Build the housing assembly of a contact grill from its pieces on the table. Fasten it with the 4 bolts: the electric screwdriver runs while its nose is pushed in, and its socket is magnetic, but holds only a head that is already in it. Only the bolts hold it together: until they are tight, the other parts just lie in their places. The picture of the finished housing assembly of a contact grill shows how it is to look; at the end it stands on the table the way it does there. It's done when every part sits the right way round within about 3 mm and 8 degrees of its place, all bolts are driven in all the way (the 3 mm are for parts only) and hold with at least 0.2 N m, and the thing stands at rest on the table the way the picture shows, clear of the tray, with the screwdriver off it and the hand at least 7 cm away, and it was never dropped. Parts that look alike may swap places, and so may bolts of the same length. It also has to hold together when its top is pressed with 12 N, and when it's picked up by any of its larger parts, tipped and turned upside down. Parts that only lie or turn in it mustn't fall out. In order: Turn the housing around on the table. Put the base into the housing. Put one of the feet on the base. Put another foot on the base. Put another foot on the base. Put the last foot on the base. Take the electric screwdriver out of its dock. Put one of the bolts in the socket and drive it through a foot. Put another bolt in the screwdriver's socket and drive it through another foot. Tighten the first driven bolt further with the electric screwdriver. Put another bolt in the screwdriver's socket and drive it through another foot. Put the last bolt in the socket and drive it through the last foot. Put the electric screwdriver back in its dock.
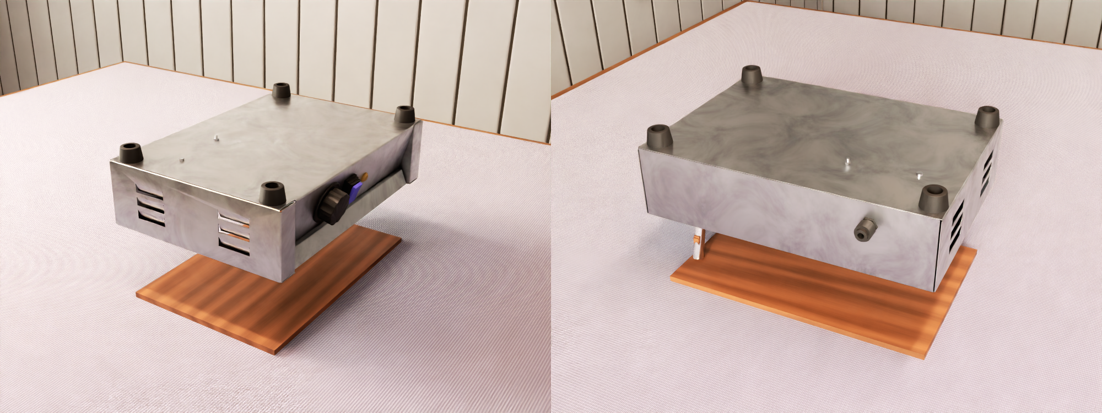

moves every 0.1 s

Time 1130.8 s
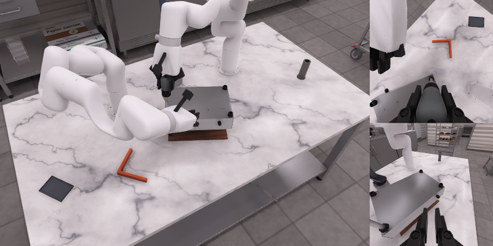C549 R508694429556550566577499436013e386657450 L481680452488594467406500533036e553628558

hold
hold
hold
hold
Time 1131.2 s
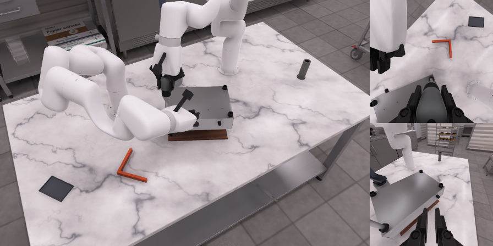C549 R508694429556550566577499436013e386657450 L481680452488594467406500533036e553628558

hold
L501507501
hold
L501507501
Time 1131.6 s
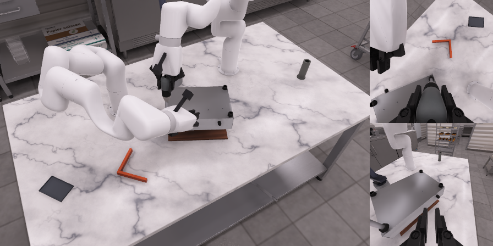C549 R508694429556550566577499436013e386657450 L481680452488594467406500533036e553628558

hold
L501508500
hold
hold
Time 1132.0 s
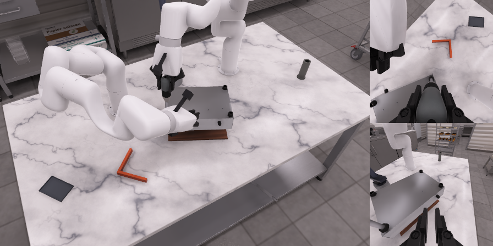C549 R508694429556550566577499436013e386657450 L481681452488594467406500533036e553628558

hold
hold
L501508501
hold
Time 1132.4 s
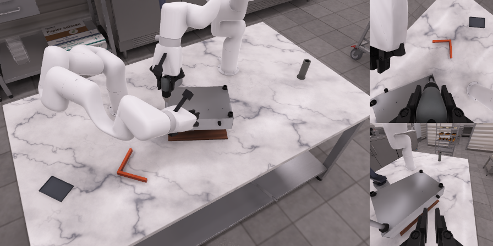C549 R508694429556550566577499436013e386657450 L481681452488594467405500533036e553628558

hold
L501508500
hold
hold
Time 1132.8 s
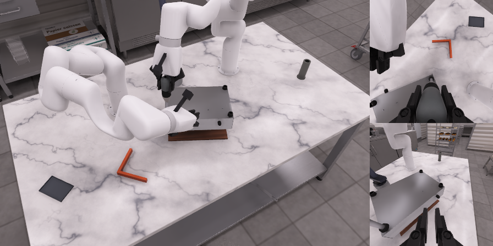C549 R508694429556550566577499436013e386657450 L481681452488594467406500533036e553628558

hold
hold
hold
hold
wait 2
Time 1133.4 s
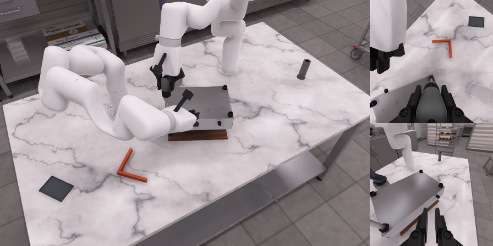C549 R508694429556550566577499436013e386657450 L481681452488594467406500533036e553628558

hold
hold
Le496500502
hold
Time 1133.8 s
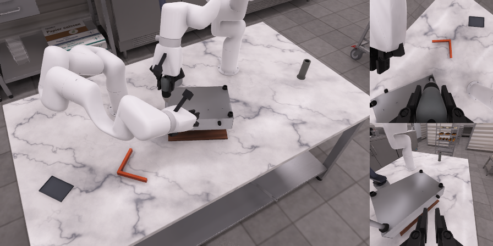C549 R508694429556550566577499436013e386657450 L481681452488594467406500533036e552628558

hold
L500506500
L500503499
L500502499
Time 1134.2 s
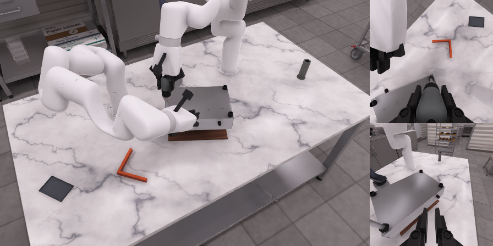C549 R508694429556550566577499436013e386657450 L481680452489594468406500533036e552628558

L500502500
L500501500
L500501500
L500500500
L500499500
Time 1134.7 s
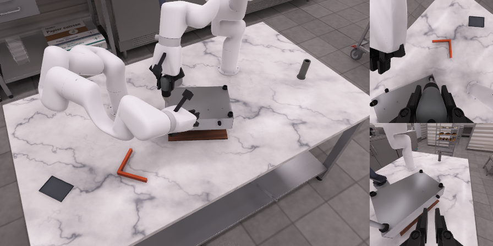C549 R508694429556550566577499436013e386657450 L481680452489594468406500533036e552628558

L500498500
L500496500
L500494500
L500491500
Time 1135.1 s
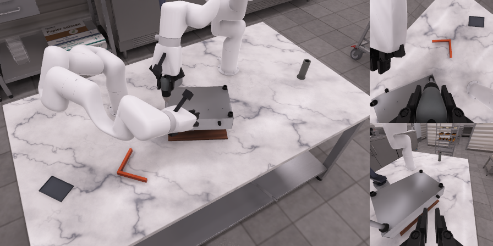C549 R508694429556550566577499436013e386657450 L481680452489594468406500533036e551628558

L500489500
L500488500
L499491502
L500497501
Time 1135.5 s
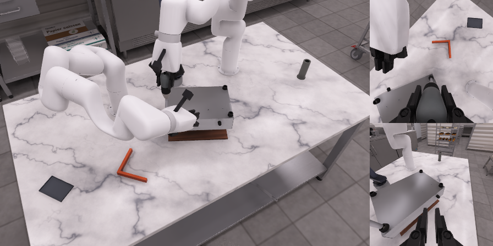C549 R508694429556550566577499436013e386657450 L481676452489594468406500533036e551628558

L500497500
hold
hold
hold
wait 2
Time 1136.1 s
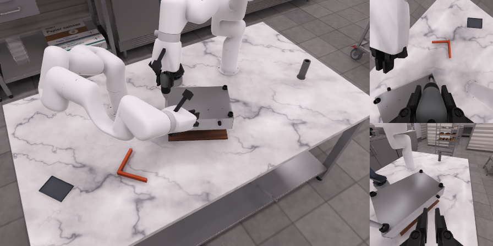C549 R508694429556550566577499436013e386657450 L481676452489594468406500533036e551628558

hold
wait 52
L500497500
L499493500
L499491502500501500500
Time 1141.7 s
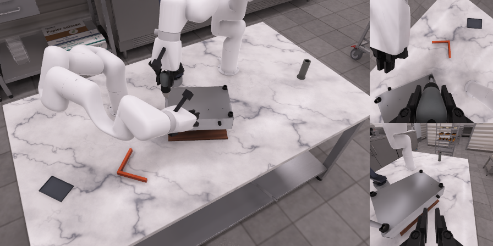C549 R508694429556550566577499436013e386657450 L481674452489594468406500533036e551628558

L499493505500502500500
L500494513500505500500
L501493523500508500500
L499492532500510501500
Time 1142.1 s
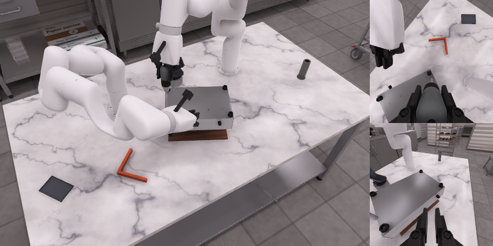C549 R508694429556550566577499436013e386657450 L481672458486594469408500540036e552626563

L499493539500511500500
L500495542500511500500
L498497544500512500500
L499499544501512499500
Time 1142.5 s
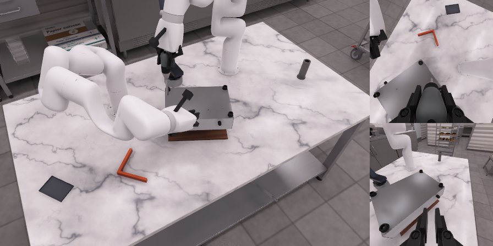C549 R508694429556550566577499436013e386657450 L480670478480594472418500557036e554623580

L499502543501512499500
L500503538500511500500
L499504531500509500500
L500503521501507500500
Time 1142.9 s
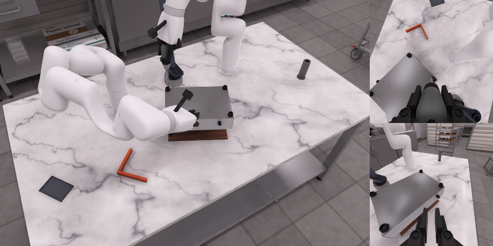C549 R508694429556550566577499436013e386657450 L479672493476594475427500569036e556623594

L500502512501504500500
L500502506500502500500
hold
hold
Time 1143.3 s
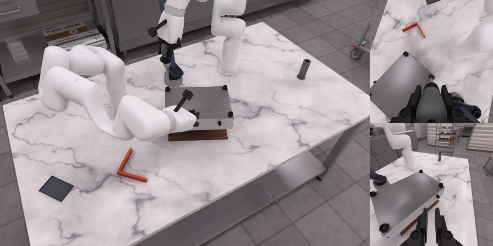C549 R508694429556550566577499436013e386657450 L479673495476594476430500571036e557623597

hold
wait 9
L499501499
L499503499
L499505500
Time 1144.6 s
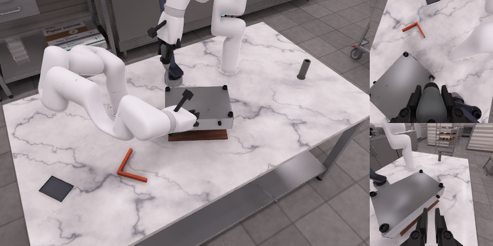C549 R508694429556550566577499436013e386657450 L479673495476594476430500571036e557623596

L499503500
L499503500
L500504499
L500504499
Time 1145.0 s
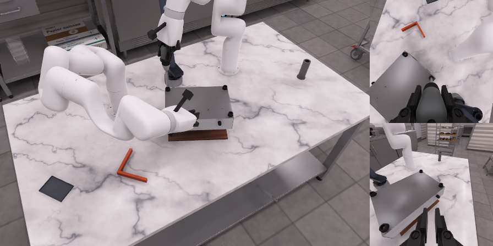C549 R508694429556550566577499436013e386657450 L478675495476594476429500571036e557623596

L500503499
L500503500
L500503500
hold
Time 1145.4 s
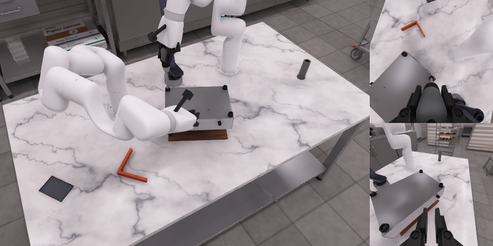C549 R508694429556550566577499436013e386657450 L478678494476594476429500571036e556623596

L500500500
L500500500
L500501500
L500502500
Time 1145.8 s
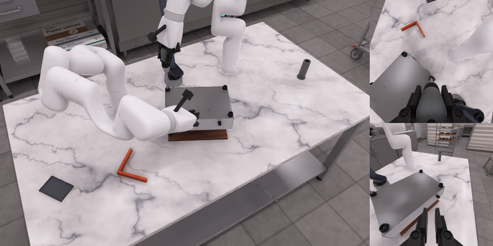C549 R508694429556550566577499436013e386657450 L478678494476594476429500571036e556623596

L500499500
hold
hold
hold
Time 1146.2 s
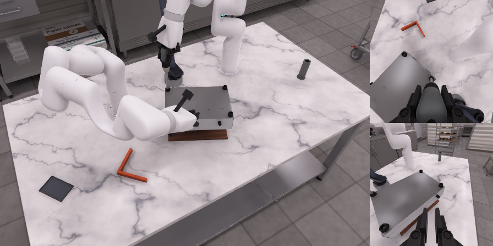C549 R508694429556550566577499436013e386657450 L478678494476594476429500571036e556623595

hold
hold
hold
hold
hold
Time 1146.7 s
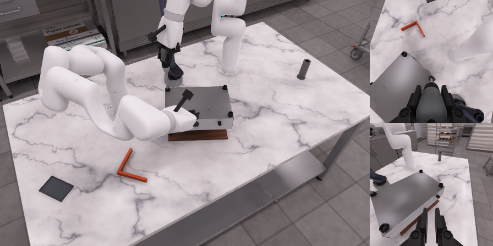C549 R508694429556550566577499436013e386657450 L478678494476594476429500571036e556623595

L500500501
hold
hold
L500500499
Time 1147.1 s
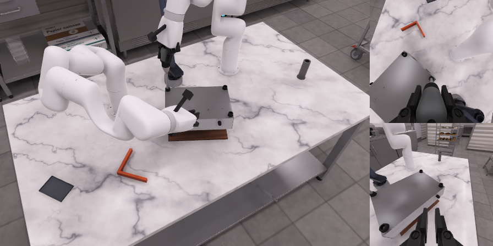C549 R508694429556550566577499436013e386657450 L478678495476594476429500571036e556623596

hold
hold
L501500501
L502500501
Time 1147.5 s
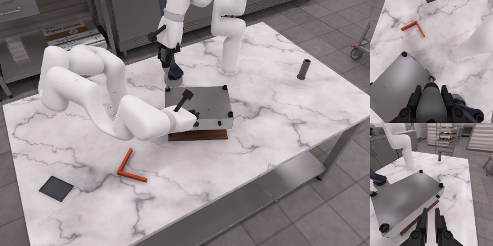C549 R508694429556550566577499436013e386657450 L478678494476594476429500571036e556623596

hold
L500500501
L499500501
L498500500
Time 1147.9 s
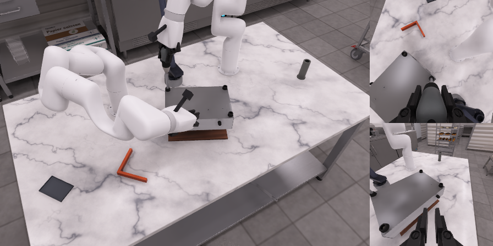C549 R508694429556550566577499436013e386657450 L478678495476594476429500571036e557623596

hold
hold
L501498499
L502499499
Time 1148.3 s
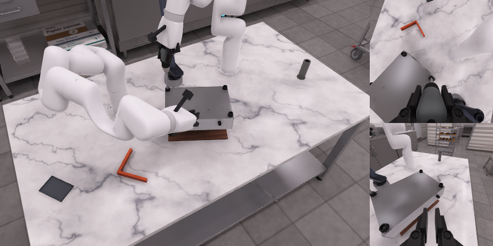C549 R508694429556550566577499436013e386657450 L478678495476594476430500571036e556623595

hold
L500500501
L499500501
hold
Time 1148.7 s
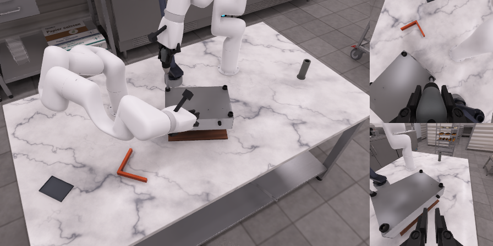C549 R508694429556550566577499436013e386657450 L478678495476594476429500571036e557623596

L500500500
hold
L500500500
hold
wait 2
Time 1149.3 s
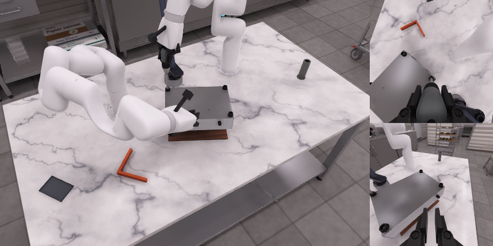C549 R508694429556550566577499436013e386657450 L478679495476594476429500571036e556623596

hold
hold
L500498499
L500499499
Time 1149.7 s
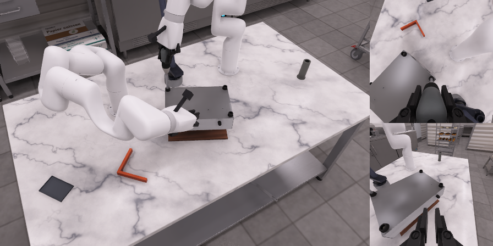C549 R508694429556550566577499436013e386657450 L478679495476594476430500571036e556623596

hold
L500501500
hold
L500501500
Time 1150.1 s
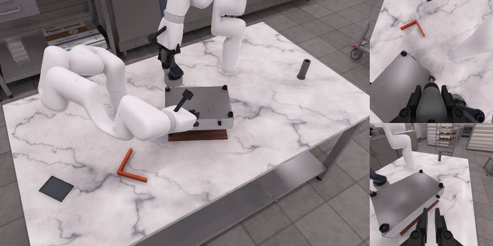C549 R508694429556550566577499436013e386657450 L478679494476594476429500571036e556623595

hold
L500501499
hold
L500499500
hold
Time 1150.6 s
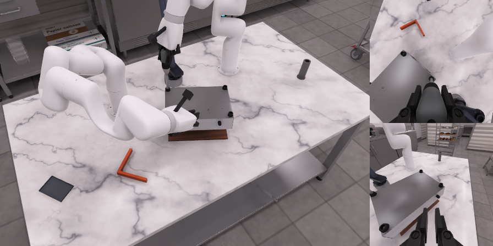C549 R508694429556550566577499436013e386657450 L478679494476594477429499571036e556623595

hold
hold
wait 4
L500501499
L500505500
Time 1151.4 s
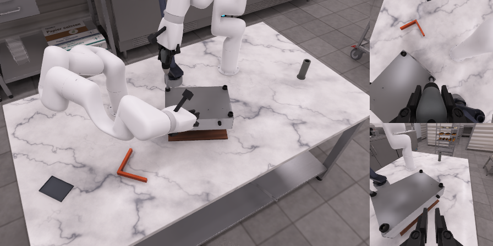C549 R508694429556550566577499436013e386657450 L478679494476594477429500571036e556623595

L500508500
L500509500
hold
hold
